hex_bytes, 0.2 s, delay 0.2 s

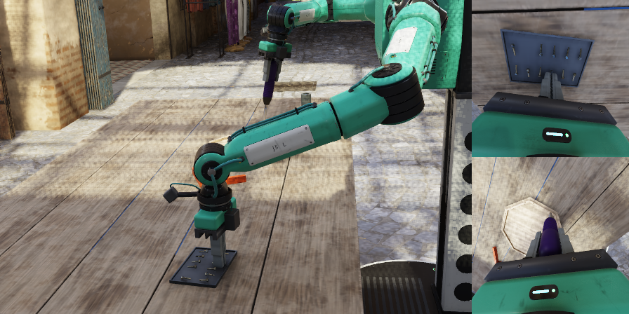R 101 377 2024, -19 98 1, 80 15 58, 33. L -63 574 1091, 1 100 0, 36 0 93, 2. Base. Camera 589, -2 31 95, 100 5 0

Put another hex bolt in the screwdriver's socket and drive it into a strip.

7F381F7F781880C803C98800800800800800800FFF800800800
